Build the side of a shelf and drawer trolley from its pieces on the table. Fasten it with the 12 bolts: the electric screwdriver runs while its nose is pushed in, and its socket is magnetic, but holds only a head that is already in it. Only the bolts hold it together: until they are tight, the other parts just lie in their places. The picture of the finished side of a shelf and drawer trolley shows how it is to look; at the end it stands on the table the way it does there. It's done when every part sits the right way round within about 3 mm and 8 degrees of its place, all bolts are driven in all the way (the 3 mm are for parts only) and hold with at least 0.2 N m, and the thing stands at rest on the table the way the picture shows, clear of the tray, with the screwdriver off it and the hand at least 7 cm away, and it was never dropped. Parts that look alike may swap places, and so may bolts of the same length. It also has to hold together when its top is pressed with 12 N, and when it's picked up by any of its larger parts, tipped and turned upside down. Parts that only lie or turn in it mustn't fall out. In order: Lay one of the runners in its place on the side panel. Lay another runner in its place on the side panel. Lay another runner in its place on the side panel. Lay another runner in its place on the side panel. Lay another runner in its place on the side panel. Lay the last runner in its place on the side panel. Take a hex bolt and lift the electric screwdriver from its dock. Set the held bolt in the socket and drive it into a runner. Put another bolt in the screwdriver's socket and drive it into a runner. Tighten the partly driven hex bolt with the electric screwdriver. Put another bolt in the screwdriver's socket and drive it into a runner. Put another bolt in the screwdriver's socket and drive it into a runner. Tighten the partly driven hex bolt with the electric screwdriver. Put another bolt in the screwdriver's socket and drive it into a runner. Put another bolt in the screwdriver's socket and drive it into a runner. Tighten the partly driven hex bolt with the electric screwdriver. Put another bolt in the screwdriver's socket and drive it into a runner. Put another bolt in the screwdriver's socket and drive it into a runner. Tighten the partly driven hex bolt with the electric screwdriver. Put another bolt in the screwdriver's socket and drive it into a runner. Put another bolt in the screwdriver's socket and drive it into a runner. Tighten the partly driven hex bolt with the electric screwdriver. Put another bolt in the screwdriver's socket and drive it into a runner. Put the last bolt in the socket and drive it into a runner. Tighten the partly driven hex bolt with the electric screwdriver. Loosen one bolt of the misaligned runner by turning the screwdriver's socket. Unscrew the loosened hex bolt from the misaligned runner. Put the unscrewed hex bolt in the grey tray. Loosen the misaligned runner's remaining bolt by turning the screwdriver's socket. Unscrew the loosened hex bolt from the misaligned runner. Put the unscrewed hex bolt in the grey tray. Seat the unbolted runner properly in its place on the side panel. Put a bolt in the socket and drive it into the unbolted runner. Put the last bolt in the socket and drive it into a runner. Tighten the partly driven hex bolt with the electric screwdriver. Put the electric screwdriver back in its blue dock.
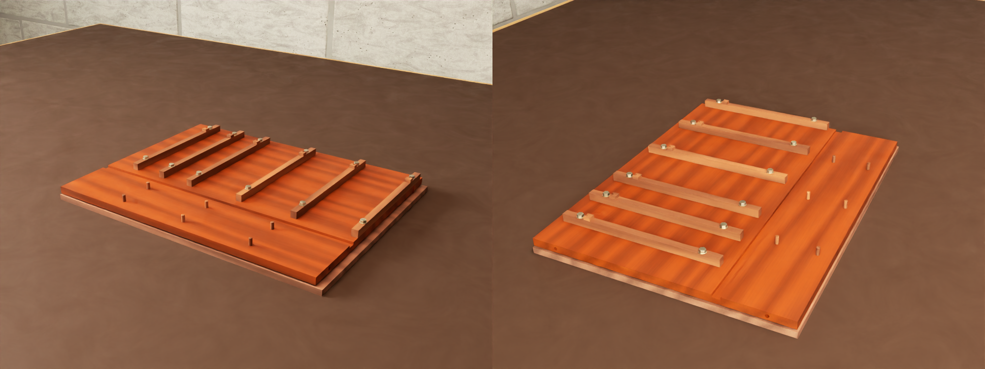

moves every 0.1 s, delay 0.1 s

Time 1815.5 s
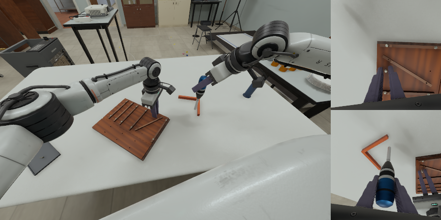C550 R536585350464584541425500434037e625536289 L484619338501600500460501408014e438547280 E480550

L500501499500554500500e501498500
L500500500500554500500
L500500500500553500500
L501501500500553500500
